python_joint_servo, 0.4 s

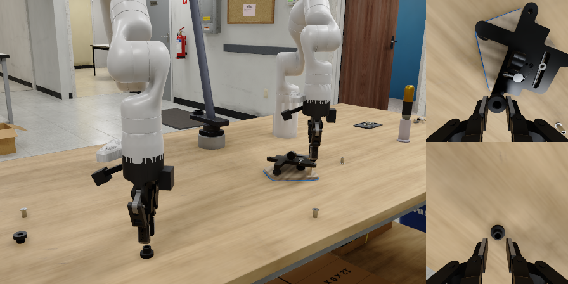R joints -32 48 -10 83 9 50 65, 548 -577 821, 0 0 -100, -71 70 0, 26. L joints 36 40 -4 93 4 47 94, 453 21 847, 0 0 -100, -71 71 0, 25. Camera 1216 -934 1189, -76 59 -26, 61 79 0
right.servo_j([-0.566, 0.831, -0.168, 1.449, 0.159, 0.877, 1.138])
right.gripper.move(0.026)
left.servo_j([0.622, 0.696, -0.069, 1.622, 0.061, 0.823, 1.642])
left.gripper.move(0.025)

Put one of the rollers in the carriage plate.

right.servo_j([-0.564, 0.834, -0.165, 1.455, 0.161, 0.868, 1.135])
left.gripper.move(0.000)
